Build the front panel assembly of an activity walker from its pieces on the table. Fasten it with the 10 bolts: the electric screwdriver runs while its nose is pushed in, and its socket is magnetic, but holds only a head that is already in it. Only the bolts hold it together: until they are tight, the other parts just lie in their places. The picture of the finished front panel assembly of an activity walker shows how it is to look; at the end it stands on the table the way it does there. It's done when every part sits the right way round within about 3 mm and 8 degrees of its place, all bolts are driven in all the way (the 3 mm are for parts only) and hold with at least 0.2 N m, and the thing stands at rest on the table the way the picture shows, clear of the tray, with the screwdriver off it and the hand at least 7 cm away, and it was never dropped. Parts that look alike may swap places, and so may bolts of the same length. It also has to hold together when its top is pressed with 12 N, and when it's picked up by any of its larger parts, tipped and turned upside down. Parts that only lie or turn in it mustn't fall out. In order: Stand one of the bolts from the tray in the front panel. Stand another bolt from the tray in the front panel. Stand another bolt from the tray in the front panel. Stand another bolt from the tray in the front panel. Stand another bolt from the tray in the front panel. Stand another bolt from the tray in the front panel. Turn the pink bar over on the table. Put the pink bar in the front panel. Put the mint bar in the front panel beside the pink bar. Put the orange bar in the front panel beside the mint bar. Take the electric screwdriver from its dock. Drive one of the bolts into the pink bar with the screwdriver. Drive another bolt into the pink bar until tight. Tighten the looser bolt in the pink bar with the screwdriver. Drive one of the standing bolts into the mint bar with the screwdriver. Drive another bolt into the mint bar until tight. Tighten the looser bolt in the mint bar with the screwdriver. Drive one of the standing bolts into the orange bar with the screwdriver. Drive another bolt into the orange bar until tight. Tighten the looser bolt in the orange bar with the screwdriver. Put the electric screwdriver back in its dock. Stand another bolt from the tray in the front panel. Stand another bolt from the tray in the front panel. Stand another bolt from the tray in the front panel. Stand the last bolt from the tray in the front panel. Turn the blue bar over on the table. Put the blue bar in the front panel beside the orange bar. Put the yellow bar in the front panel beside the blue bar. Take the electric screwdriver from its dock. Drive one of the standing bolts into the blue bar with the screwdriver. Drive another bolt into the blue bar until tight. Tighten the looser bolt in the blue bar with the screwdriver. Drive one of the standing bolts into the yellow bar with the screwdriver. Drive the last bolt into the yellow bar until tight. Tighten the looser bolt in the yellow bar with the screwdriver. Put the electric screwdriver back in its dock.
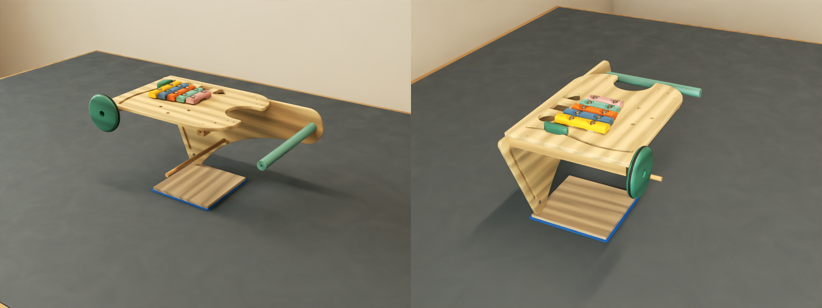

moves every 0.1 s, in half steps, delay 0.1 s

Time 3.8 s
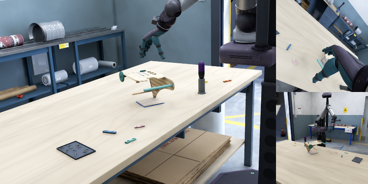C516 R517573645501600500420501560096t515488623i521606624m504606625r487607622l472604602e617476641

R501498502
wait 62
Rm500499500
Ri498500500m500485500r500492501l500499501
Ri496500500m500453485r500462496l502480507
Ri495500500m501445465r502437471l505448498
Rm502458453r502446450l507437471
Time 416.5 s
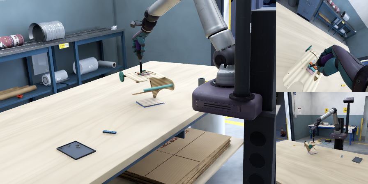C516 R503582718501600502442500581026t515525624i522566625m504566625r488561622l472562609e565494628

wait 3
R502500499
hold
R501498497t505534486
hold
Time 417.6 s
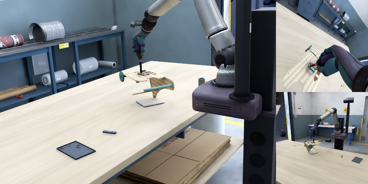C516 R503582718501600502442499581026t516525624i522566625m504566625r488561622l472562609e565493628

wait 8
R503500498
hold
R506500498
hold
hold
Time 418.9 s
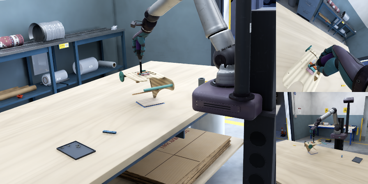C516 R503582717501600502442499581026t516525624i522566625m504566625r488561622l472562609e565493628

R502498499
hold
hold
R500498500
hold
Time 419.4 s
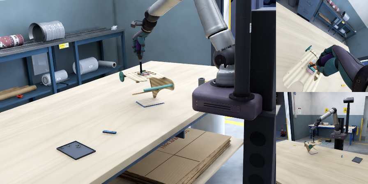C516 R503582717501600502442499581026t516525624i522566625m504566625r488561622l472562609e565493628

hold
hold
hold
hold
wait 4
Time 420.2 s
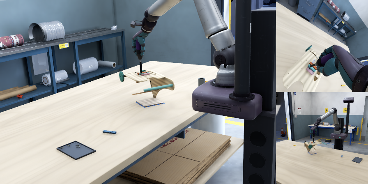C516 R503582718501600502442500581026t516525624i522566625m504566625r488561622l472562609e565493628

hold
hold
hold
hold
hold
R503500501
hold
hold
hold
hold
hold
hold
R502500499
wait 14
R503498501
hold
R504498499
hold
hold
R502498499
hold
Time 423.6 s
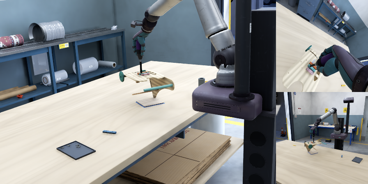C516 R503582718501600502442499581026t516525624i522566625m504566625r488561622l472562609e565493628

hold
R499500498
hold
hold
R502500499
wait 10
R504498499
hold
hold
